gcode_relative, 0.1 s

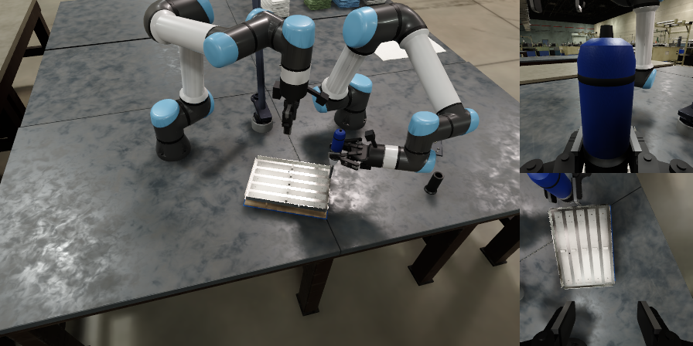R 480 -41 421, -1 -1 -100, 87 -50 -1, 62. L 485 128 265, -50 -86 -10, -87 50 0, 37. Camera 1227 -321 1076, -65 16 -74, 24 97 0

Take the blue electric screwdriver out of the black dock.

T2 G91 G1 X-0.9 Y-4.1 Z0.0 A0.0 B0.0 C0.0 S0.4
